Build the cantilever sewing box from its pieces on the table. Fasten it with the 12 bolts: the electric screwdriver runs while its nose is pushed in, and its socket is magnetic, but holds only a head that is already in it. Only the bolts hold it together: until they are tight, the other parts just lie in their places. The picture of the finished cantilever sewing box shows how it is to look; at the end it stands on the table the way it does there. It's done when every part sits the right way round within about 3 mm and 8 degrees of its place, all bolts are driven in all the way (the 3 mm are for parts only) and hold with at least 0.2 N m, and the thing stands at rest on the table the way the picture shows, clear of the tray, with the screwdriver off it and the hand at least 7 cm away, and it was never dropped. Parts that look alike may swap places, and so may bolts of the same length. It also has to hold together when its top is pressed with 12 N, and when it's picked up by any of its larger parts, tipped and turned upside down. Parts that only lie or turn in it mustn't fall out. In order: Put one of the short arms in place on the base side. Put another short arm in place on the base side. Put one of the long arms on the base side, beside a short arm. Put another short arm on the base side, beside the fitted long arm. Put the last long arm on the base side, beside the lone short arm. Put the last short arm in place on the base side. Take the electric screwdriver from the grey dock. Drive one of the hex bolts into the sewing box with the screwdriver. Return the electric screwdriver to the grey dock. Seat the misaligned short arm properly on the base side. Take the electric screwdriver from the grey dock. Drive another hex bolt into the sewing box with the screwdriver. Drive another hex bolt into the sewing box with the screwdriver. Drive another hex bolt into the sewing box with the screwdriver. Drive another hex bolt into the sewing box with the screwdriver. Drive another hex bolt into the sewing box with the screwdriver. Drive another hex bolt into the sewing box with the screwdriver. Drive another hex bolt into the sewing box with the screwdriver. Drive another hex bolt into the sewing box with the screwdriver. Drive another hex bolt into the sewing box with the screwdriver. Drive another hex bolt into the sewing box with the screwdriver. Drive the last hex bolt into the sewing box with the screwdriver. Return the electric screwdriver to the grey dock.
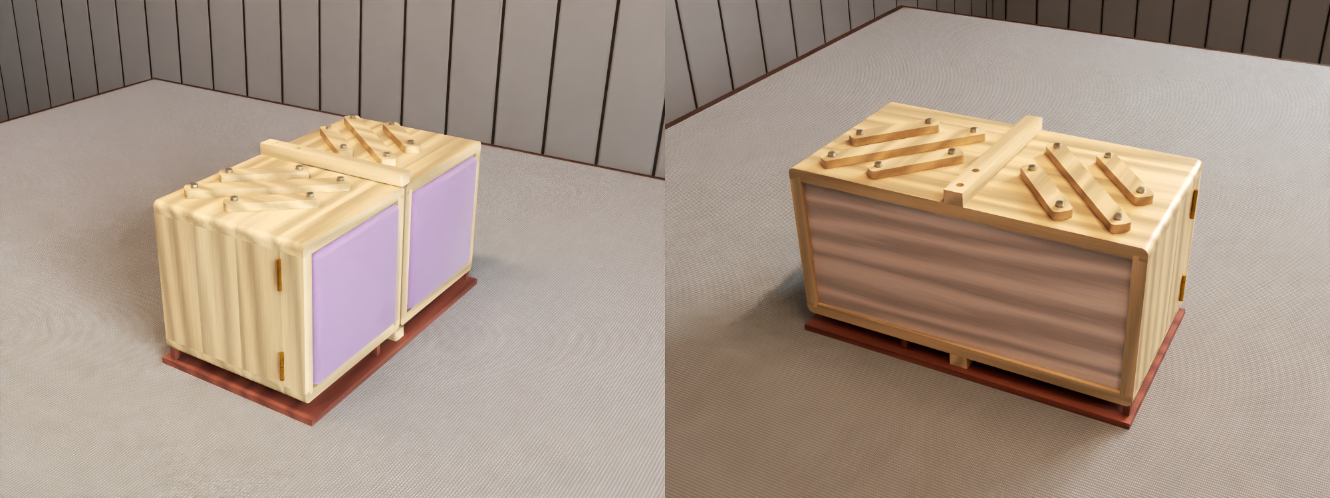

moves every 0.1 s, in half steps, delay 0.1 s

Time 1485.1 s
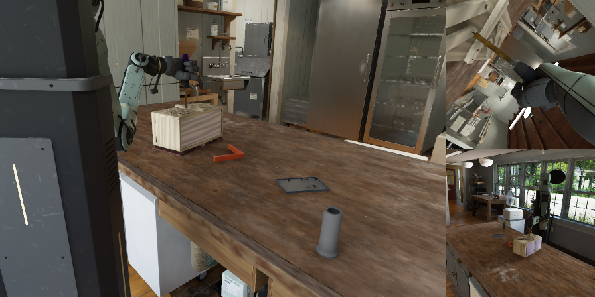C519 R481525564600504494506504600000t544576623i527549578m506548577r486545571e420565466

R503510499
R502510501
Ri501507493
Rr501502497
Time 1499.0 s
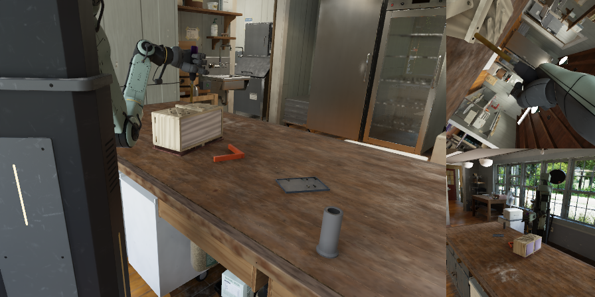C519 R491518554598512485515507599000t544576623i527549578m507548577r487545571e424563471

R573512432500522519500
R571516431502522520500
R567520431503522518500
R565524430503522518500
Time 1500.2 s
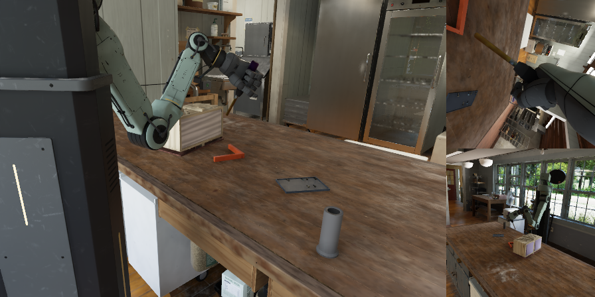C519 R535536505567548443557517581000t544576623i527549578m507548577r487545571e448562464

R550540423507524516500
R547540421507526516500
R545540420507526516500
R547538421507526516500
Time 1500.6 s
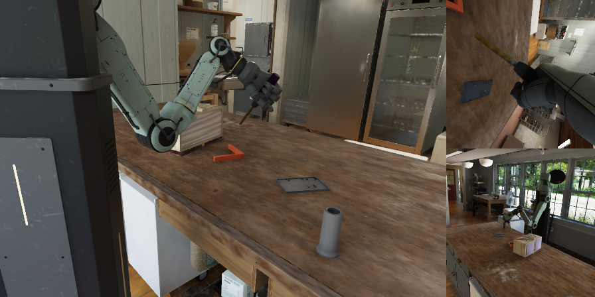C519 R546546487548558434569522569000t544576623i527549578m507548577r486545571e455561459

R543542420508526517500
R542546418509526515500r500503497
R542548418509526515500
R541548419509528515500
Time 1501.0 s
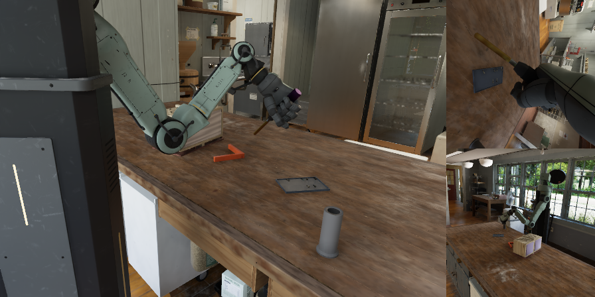C519 R555556469526566429579528555000t544576623i527549578m507548577r486545571e463560453

R537546422510528514500
R535548421510530514500i501507492
R534548422510530514500r500502497
R534548422510530514500
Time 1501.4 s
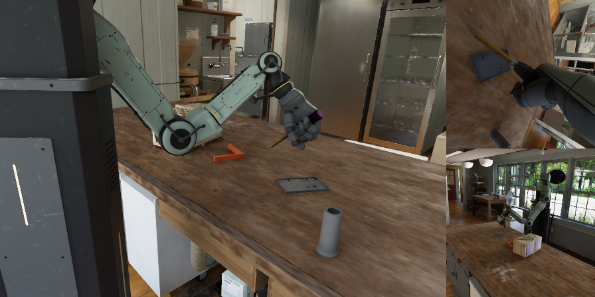C519 R562568451502572430586535538000t544576623i527549578m507548577r486545571e471558446

R532550423510530514500
R528550425511530512500
R526550432513530513500
R525552433511528512500
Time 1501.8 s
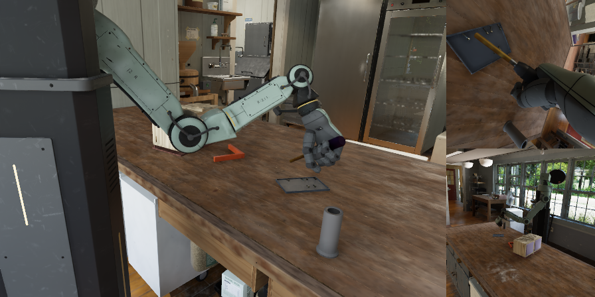C519 R568580434477575438588543519000t544576623i527549578m507548577r487545571e480553439

R522550443511526509500
R514550455510522506500
R510542473506512501500
R504532493
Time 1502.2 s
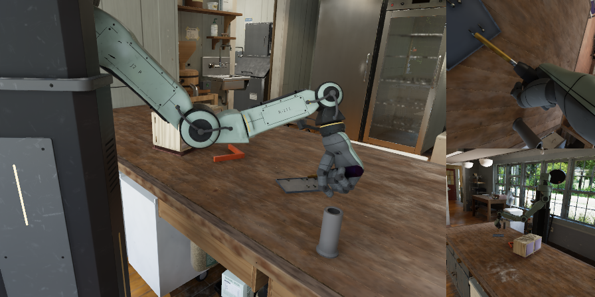C519 R572592421458576451586550504000t544576623i527549577m507548577r487545571e488547432

R502518501
R499506502
R499500502501500498500r501502497
hold
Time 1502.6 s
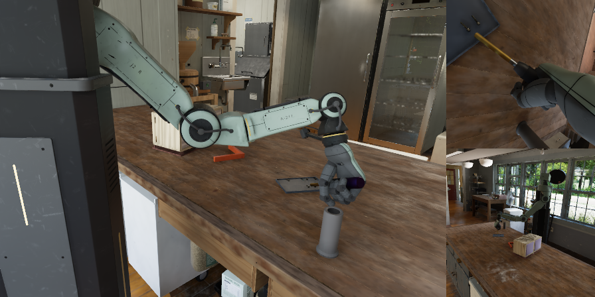C519 R572597420457577452587550503000t544576623i527549577m507548577r487545571e488548431

R500498500502500497500
hold
hold
Rr499502498
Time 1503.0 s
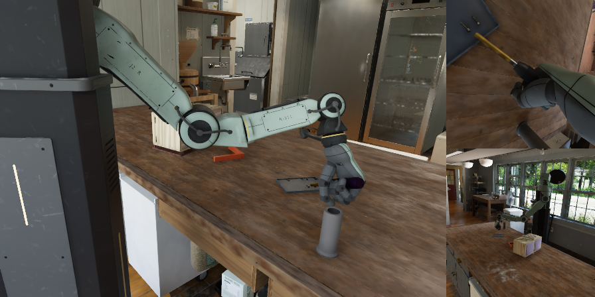C519 R572597420458577452587549503000t544576623i527549577m507548577r487545570e487548431

hold
hold
hold
hold
hold
Ri501507493
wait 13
Ri501507492
hold
hold
hold
hold
hold
Rm500506495r500502497
hold
hold
hold
hold
hold
hold
hold
R499500502
R498502503
R496508507
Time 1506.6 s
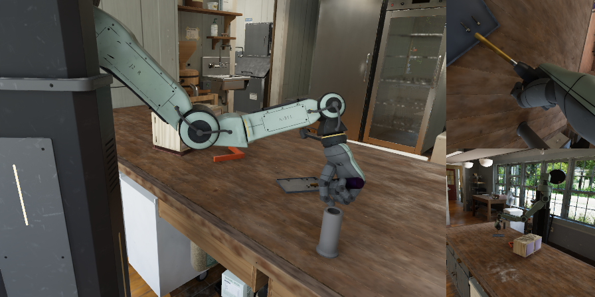C519 R572598420458577452587549503000t544576623i527549577m507548577r487545571e487548431

R495512508503502499500
R495510508
R496504510r500502498
R496500510
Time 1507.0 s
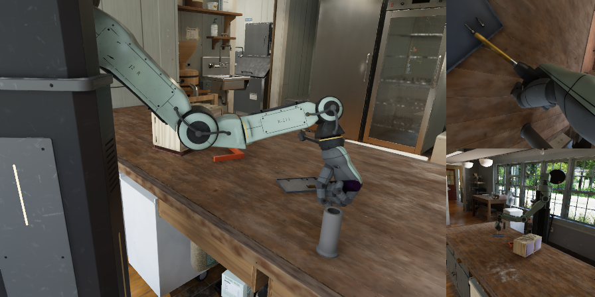C519 R571600422458578453587549503000t544576623i527549577m507548577r487545571e486549432

R496498510
R496498514
R496500518
R495500523
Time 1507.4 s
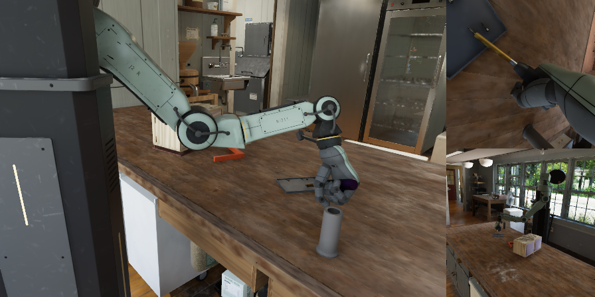C519 R570600425458578453587549503000t544576623i527549577m507548577r487545571e486549433

R495498527
R494498529
R492498528
R492498528i500507492
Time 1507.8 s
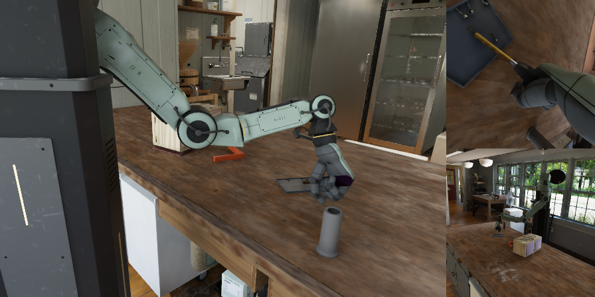C519 R569600431458578453587549503000t544576623i527549577m507548577r487545571e485549435

R493496526
R493498522
R496500514
R498500503502502501500m500506496
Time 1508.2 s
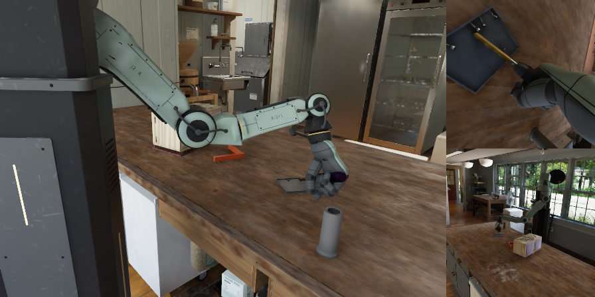C519 R568600436458578453587549503000t544576623i527549578m507548577r487545571e484550438

R500498496
R503498492
R504498493
R502500497i501507492
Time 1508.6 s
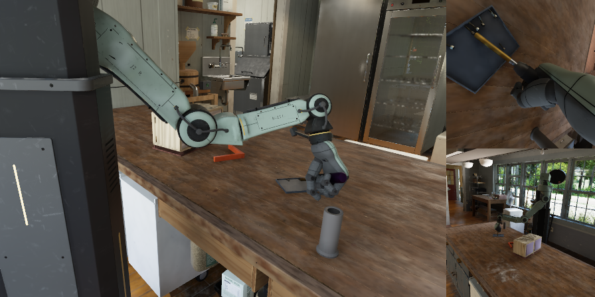C519 R568601435457578454587550502000t544576623i527550578m507549578r487545571e485549438

R501504498
Rm500506495
hold
hold
hold
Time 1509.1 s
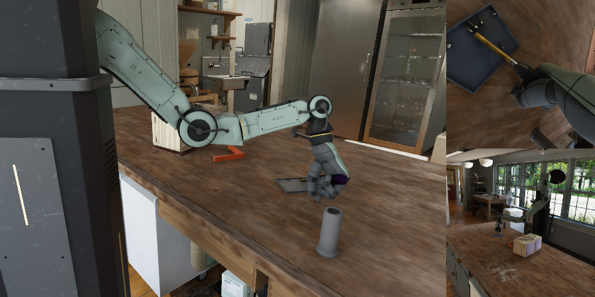C519 R568601435457578454587549502000t544576623i527549577m507548577r487545571e485549437

hold
Rr500501497
hold
hold
hold
Rr499502497
hold
hold
Ri501507493
hold
hold
Rr500502497
hold
hold
hold
Rr500502498
hold
hold
hold
hold
Rr501502497
hold
hold
hold
hold
Ri501507492r499502497
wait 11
Rm499506495
Rr500502498
hold
R497498501
R497496505
R496494507498498499500m500506495
R497494505
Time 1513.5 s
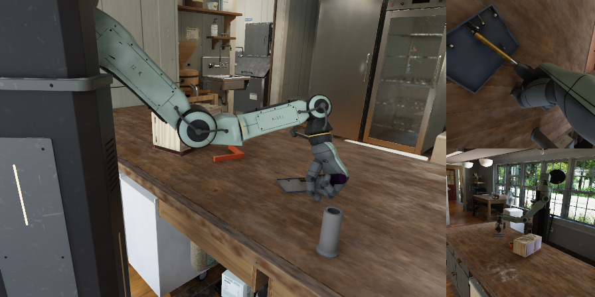C519 R568601436457578454587549502000t544576623i527549577m506548577r487545571e485549438

R498498503501500498500
R498500503
R498500503
R498500503r500502497
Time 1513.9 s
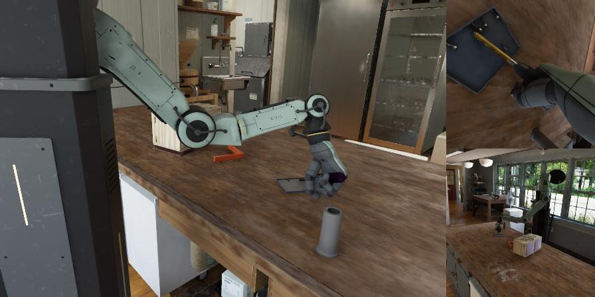C519 R567601436458578453587549503000t544576623i527549577m507548577r487545571e484550438

R499502502
R499502502m501506496
R499502502
R501498503
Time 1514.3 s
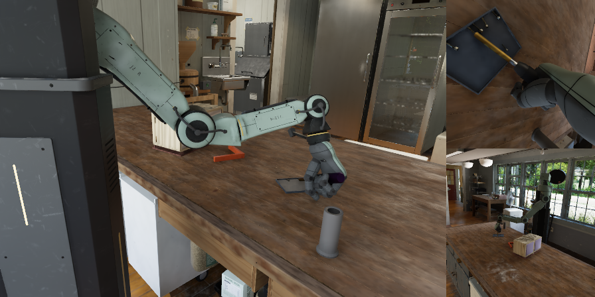C519 R567601437458578454587549503000t544576623i527549577m507548577r487545571e484550438

R501494503
R500492500
R501492498
R501492494
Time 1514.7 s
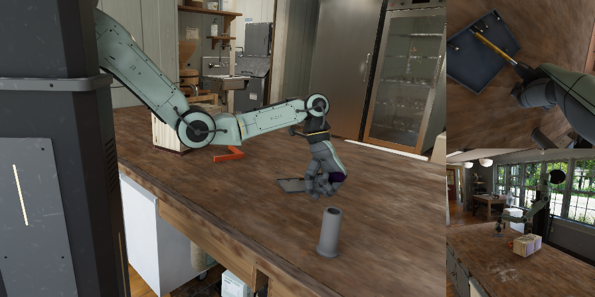C519 R567601437458578454587549503000t544576623i527549577m507549577r487545571e484550438

R503490492i501507493m499505495
R503490492
R503490492
R504490490
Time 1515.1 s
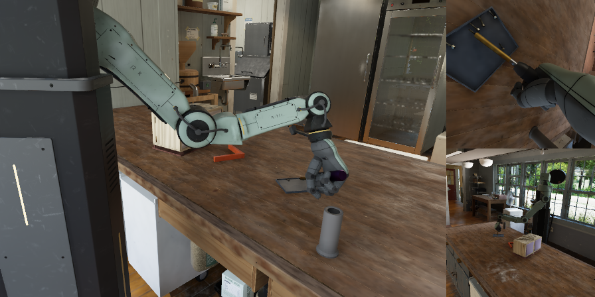C519 R568599435458578453587549503000t544576623i527549578m507548577r487545571e484550438

R503492492
hold
R500498500
hold
hold
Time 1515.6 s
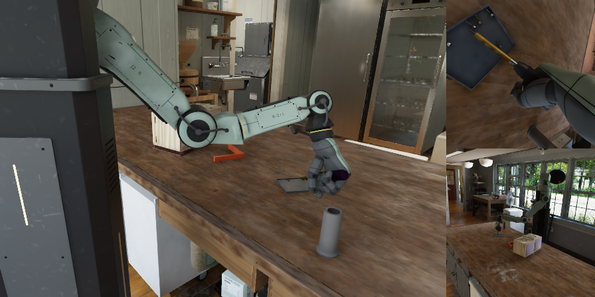C519 R568598434458578453587549503000t544576623i527549578m507548577r487545571e485549437

Rm500506496
hold
Ri500507493r499502498
hold
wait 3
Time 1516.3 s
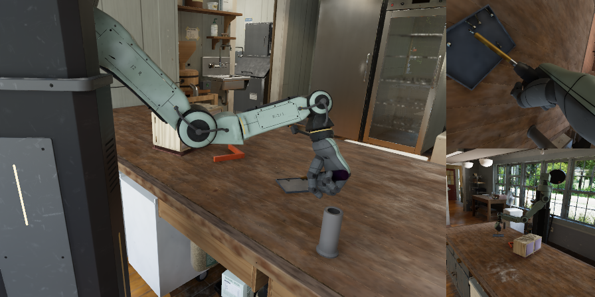C519 R568598434458578453587549503000t544576623i527550578m507549578r486545571e485549437

Rr500502497
Ri501507492
hold
hold
Rr500502497
hold
Rm500505495
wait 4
Rr501502497
hold
hold
Ri501507492
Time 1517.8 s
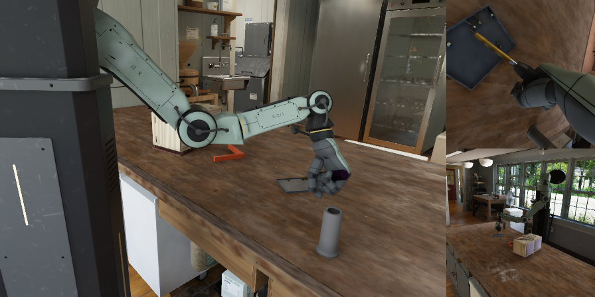C519 R568598434458578453587549503000t544576623i527549577m507548577r487545570e485549437

hold
Rr499502498
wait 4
Rm501506496
hold
hold
hold
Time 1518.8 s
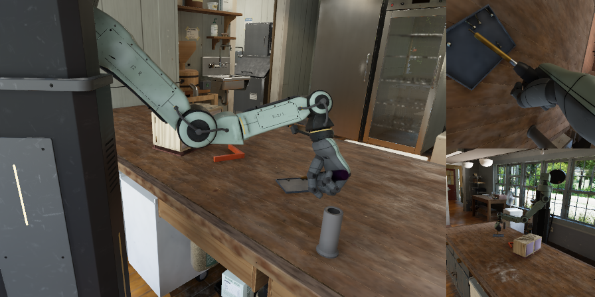C519 R568598434458578453587549503000t544576623i527549577m508548577r487545571e485549437

hold
Rm499506495
hold
hold
hold
Ri501507493
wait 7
R499492506501498498500
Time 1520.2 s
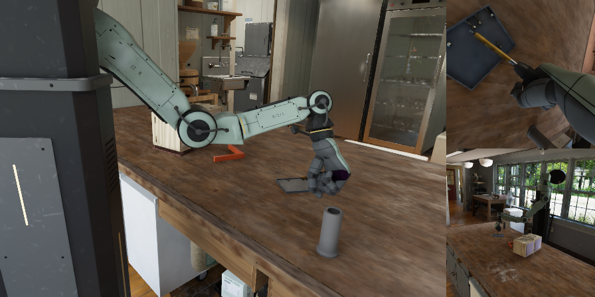C519 R568598434458578453587549503000t544576623i527549578m507548577r487545571e485549437

R495486516499492497500
R492474532495484492500
R487462551493478489500
R484452563494472487500
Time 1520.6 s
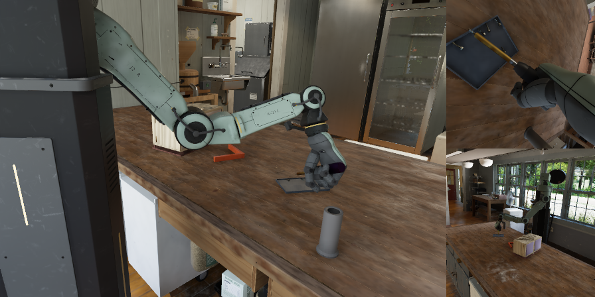C519 R567594439465578448588546509000t544576623i527549578m507548577r487545571e482551439

R485448566492470486500
R484446568492472486500
R478444569491472487500
R475442570491470487500r500503497
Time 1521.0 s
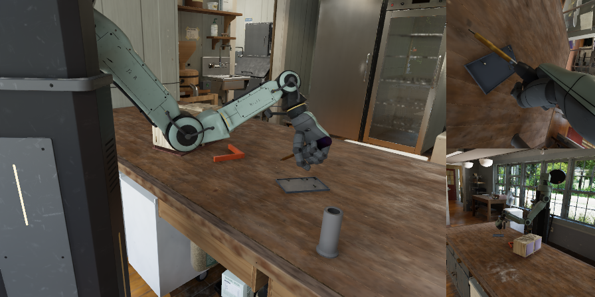C519 R565582453487577438589537527000t544576623i527549578m507548577r487545571e475555445

R473444573492470486500
R474444576492472486500m501506496
R473442577494474487500
R473444577494474487500
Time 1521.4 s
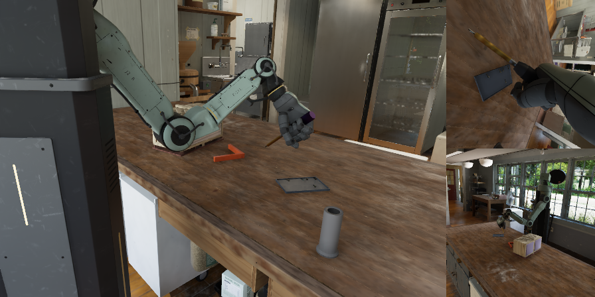C519 R560569470510573432584530545000t544576623i527550578m507549577r487545571e468557452

R471444576492474486500i501507492
R468444577495474485500
R466446578495474485500m499505495r500502498
R461448577494476487500
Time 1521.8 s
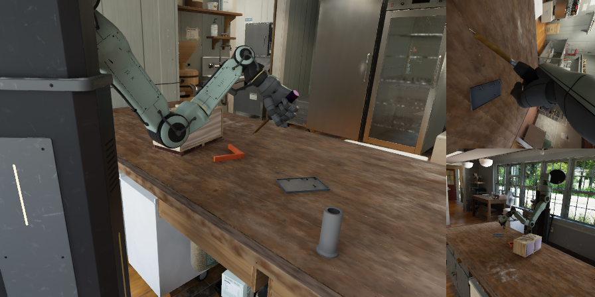C519 R555557487533567433577523560000t544576623i527550577m508549577r487545571e463558459

R460448576494476487500
R460450576495476485500
R460452576495476485500
R458452575495476485500
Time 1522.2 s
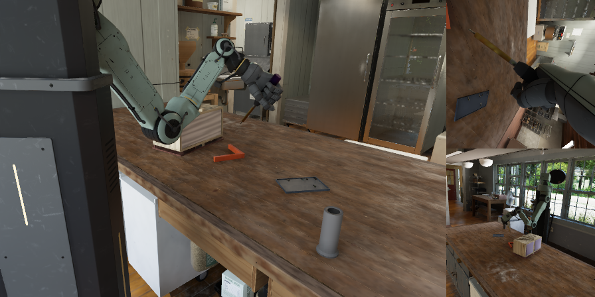C519 R547545505552558438566518573000t544576623i527549577m507548577r487545571e457557466

R456452574497478486500
R453452572498478485500
R452456574498478485500
R450462573495478485500
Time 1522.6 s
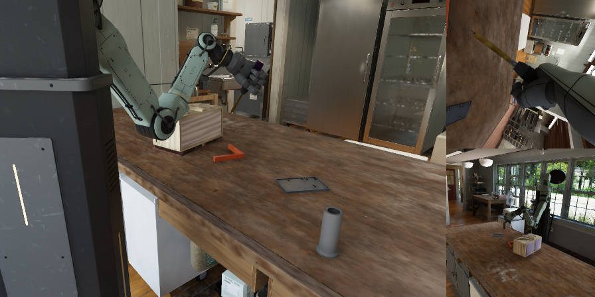C519 R537534522569549447554514583000t544576623i527549577m507548577r487545571e451556472

R448464571496478483500i500507493
R446466572498478485500
R443466573498478485500m500506496
R441468572498478485500
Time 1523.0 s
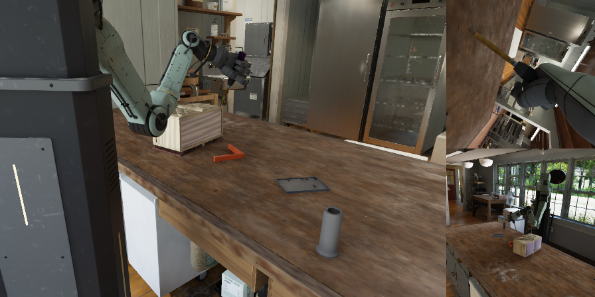C519 R526526539583538458541511591000t544576623i527550577m507548577r487545571e444556477

R439472571498478485500
R439474571499480483500
R437476571499480483500m500505496
R434480567499478483500
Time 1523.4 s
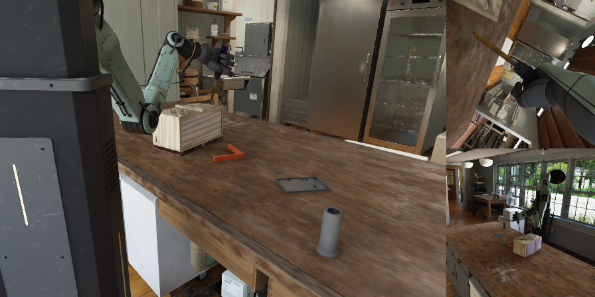C519 R513519556592525471528508596000t544576623i527550577m507549577r487545571e436555481

R435484563500478481500
R436490561500480481500i501507492
R435496563501480484500r499501497
R443506554501482487500
